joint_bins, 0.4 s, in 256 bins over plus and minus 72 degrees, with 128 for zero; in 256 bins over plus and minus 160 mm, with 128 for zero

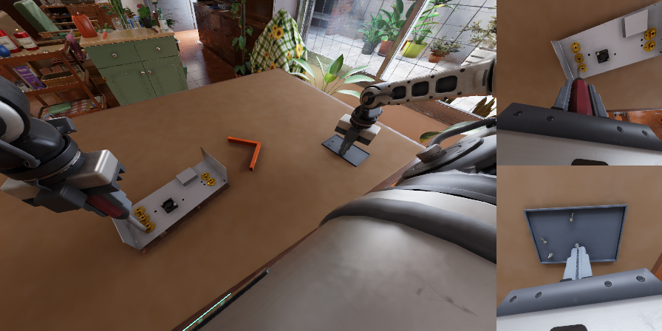R joints 16 103 -52 93 -76 55 66, 278 -575 15, 0 0 -100, -97 -24 0, 2. L joints 84 34 -77 117 -90 100 63, 362 94 156, 0 0 -100, -33 -94 0, 28. Torso joints 339. Base. Head -33 50. Camera 104 -42 448, 54 -35 -77, -55 -84 0

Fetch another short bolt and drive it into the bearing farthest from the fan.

128 128 128 128 128 128 128 0 128 128 128 128 128 128 128 0 127 128 128 128 128 128
